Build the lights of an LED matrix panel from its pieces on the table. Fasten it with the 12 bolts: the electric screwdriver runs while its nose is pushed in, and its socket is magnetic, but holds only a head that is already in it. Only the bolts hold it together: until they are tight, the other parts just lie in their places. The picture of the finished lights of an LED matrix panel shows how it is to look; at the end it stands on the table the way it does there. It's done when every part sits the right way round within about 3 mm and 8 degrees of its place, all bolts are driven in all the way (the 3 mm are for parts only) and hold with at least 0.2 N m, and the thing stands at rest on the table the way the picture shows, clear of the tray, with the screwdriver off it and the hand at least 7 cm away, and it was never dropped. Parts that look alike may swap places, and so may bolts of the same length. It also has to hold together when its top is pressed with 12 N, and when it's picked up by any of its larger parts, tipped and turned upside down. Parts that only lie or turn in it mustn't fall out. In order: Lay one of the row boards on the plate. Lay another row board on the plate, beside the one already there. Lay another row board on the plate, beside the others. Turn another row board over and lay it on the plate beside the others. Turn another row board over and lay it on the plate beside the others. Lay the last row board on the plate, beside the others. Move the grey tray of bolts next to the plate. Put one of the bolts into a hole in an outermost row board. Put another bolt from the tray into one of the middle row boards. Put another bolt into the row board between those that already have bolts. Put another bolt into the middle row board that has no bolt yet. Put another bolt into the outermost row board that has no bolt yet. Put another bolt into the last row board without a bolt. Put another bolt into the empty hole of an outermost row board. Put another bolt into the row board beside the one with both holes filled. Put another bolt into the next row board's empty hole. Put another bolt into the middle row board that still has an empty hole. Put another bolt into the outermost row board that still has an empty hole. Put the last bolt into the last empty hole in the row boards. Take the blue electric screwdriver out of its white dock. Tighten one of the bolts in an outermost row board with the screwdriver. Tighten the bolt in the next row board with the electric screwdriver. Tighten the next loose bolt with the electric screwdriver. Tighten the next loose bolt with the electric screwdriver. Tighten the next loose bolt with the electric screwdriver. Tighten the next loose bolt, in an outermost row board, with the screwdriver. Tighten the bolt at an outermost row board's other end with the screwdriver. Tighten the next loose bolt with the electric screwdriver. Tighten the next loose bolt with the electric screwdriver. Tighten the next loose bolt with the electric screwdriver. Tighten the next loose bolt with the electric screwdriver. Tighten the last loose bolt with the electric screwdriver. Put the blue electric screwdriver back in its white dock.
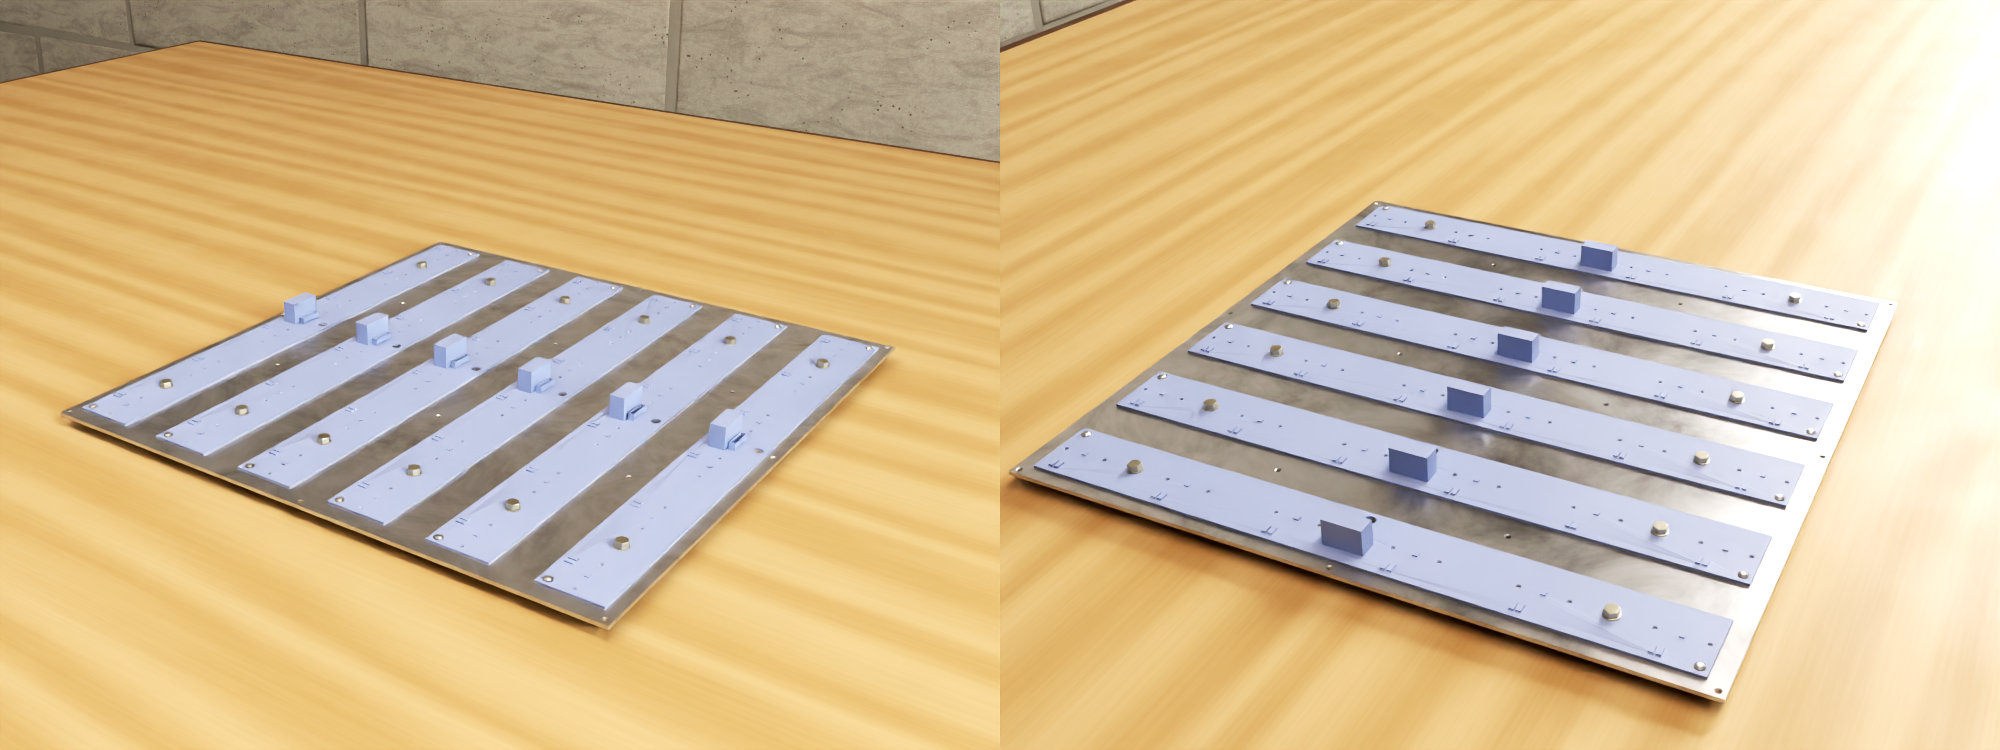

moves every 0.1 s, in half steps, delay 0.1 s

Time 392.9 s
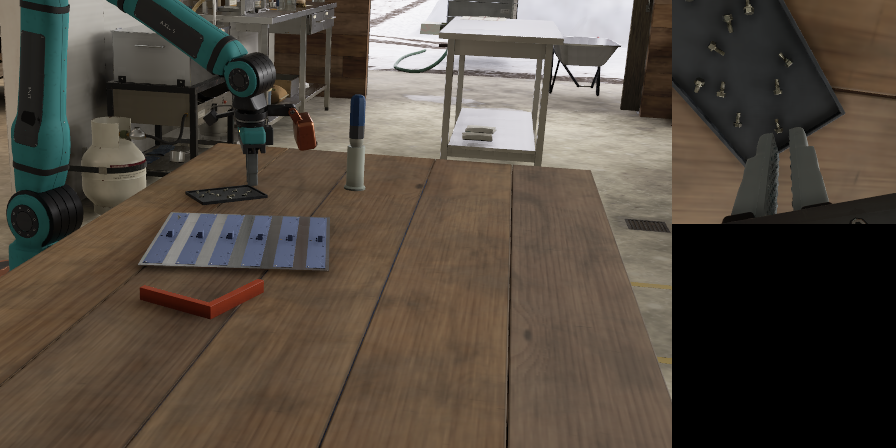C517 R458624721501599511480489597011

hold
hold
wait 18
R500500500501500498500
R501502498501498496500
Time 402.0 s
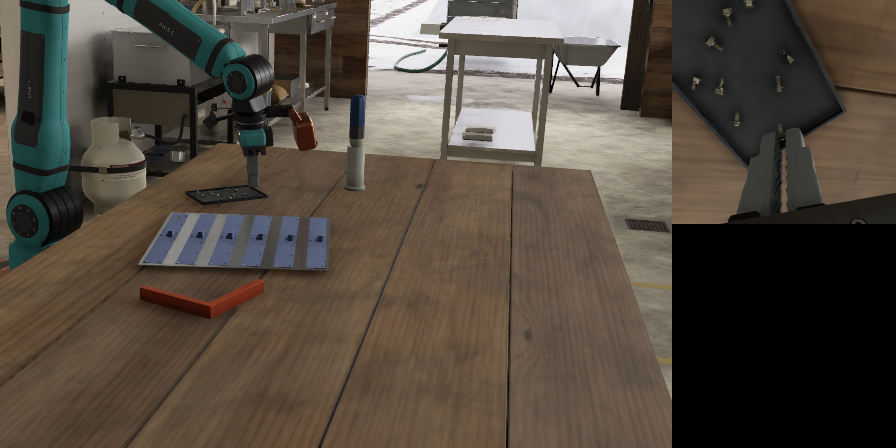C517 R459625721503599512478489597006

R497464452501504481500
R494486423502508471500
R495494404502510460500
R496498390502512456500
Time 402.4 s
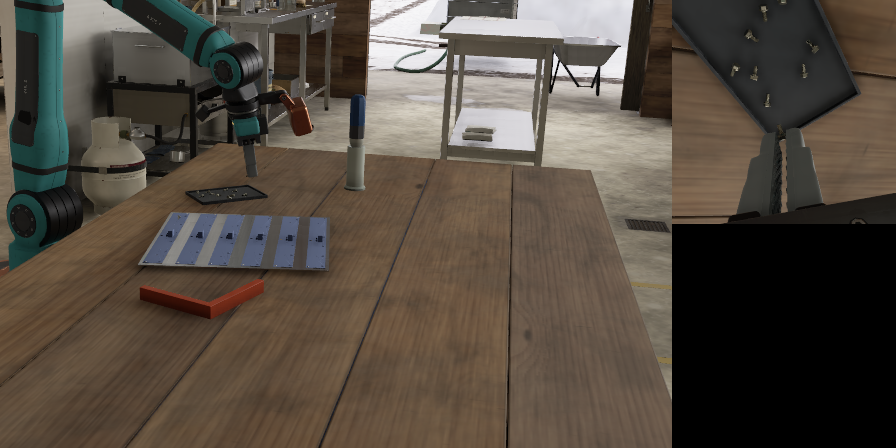C517 R459618715512598513479490597006

R497498382500514453500
R498496380498514452500
R498494380497514450500
R495490381497516450500
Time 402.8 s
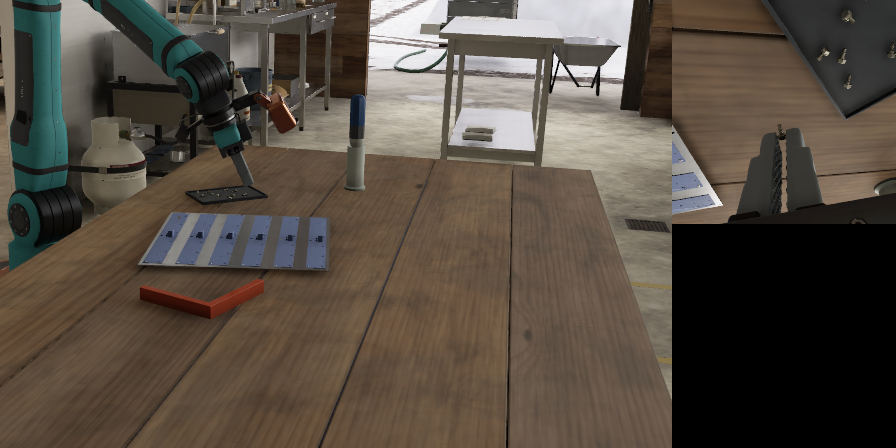C517 R459618694540591513485493599006

R493488380497516452500
R491490381497516452500
R491496388495516456500
R491504403497514463500
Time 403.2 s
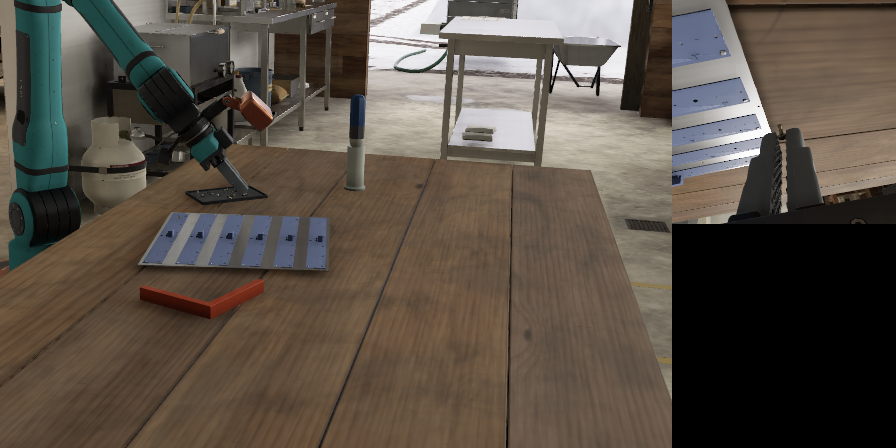C517 R458616675564576508492497600006

R494514425498510471500
R496526454498506482500
R496532477
R496528492
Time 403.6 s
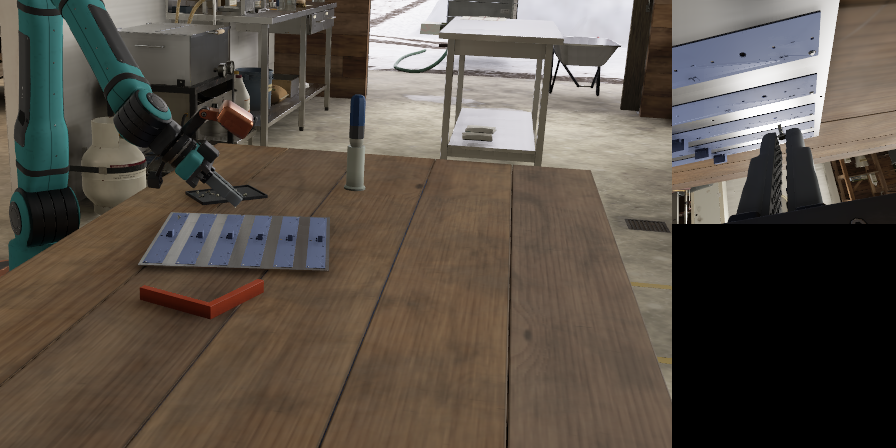C517 R457619663575566503497499600006

R496516499
R498508499
hold
hold
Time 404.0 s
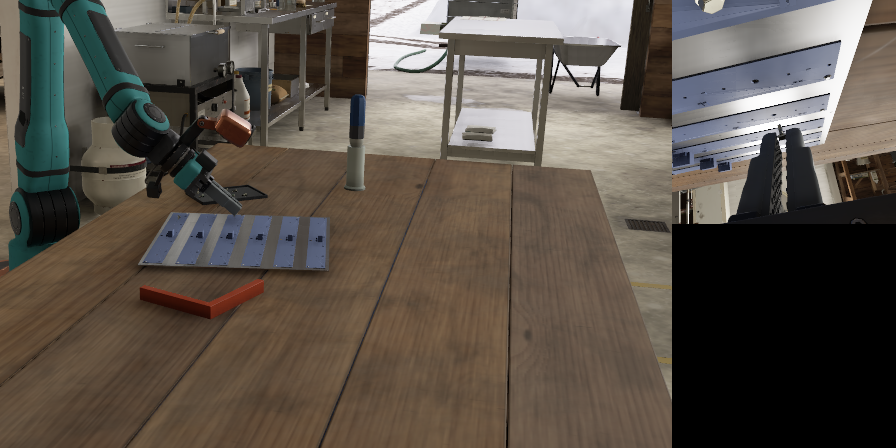C517 R457623662576565503497499600006

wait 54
R497496501499500497500
R497498501500500496500
R496500499500500494500
R496502499499500491500
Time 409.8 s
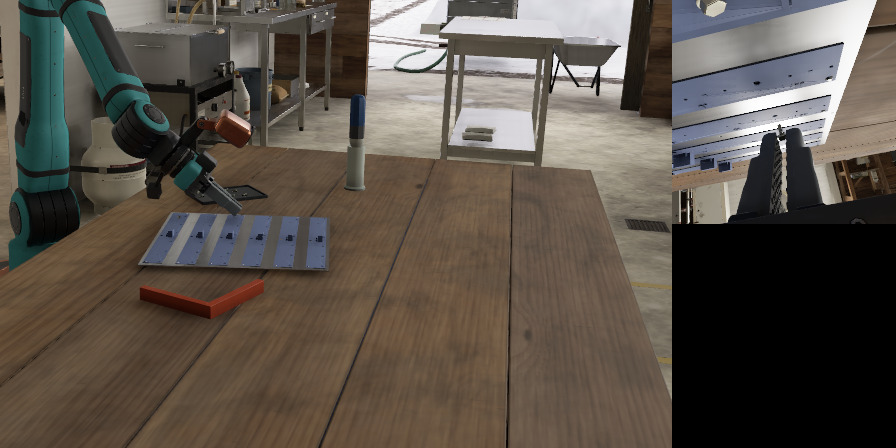C517 R457623662576565503497499600006

R496504499501500492500
R497504501500500494500
R497502501
R499502502
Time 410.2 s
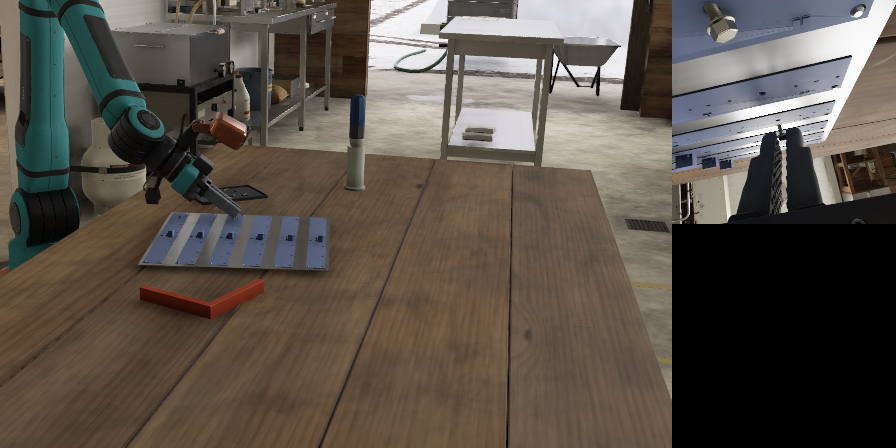C517 R457624662579561503497499600006

hold
R500500500
R498500499
hold
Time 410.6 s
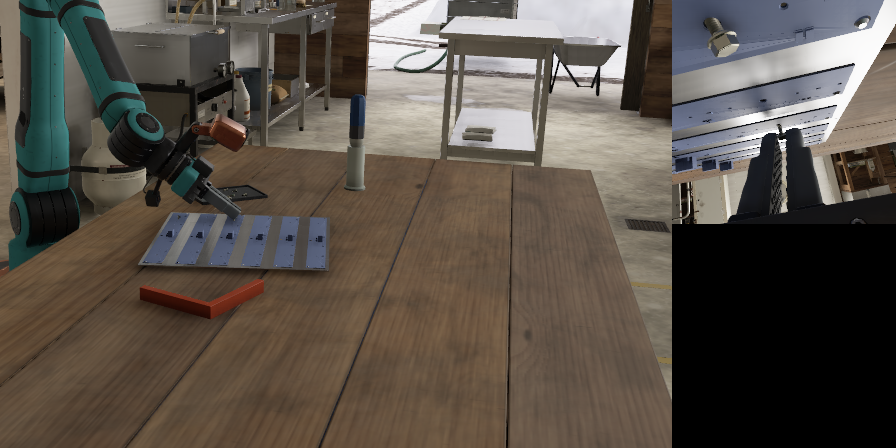C517 R457624662579561503497499600006

R500498500
hold
hold
R499500502
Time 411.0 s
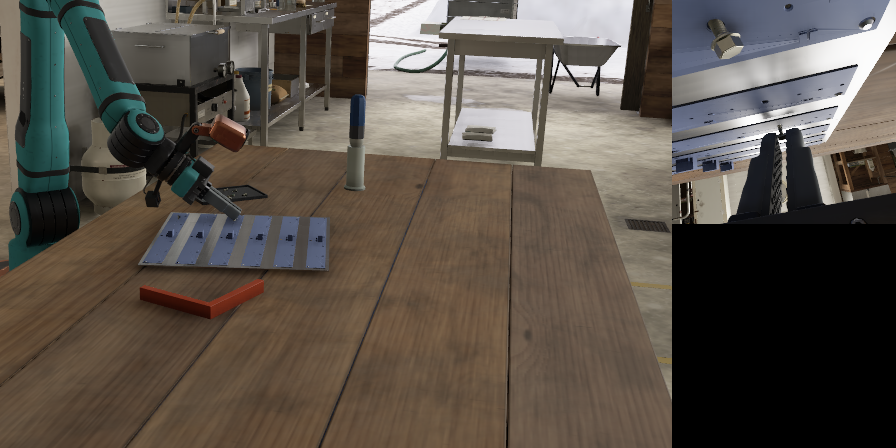C517 R457625662579561503497499600006

R497500501
hold
hold
hold
